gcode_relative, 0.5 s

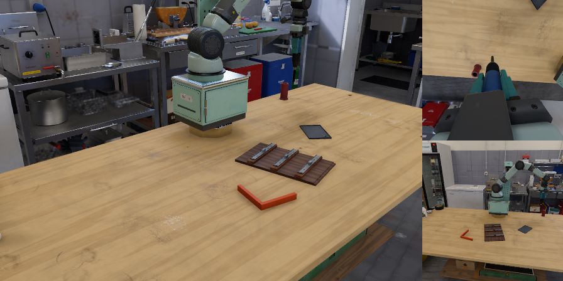R 38 516 293, 0 0 -100, 26 -96 0, 36. Camera 1220 -1065 647, -69 60 -40, 66 75 0

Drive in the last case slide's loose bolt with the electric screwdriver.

G91 G1 X84.2 Y-79.9 Z3.1 A0.3 B-0.1 C7.3 S0.0
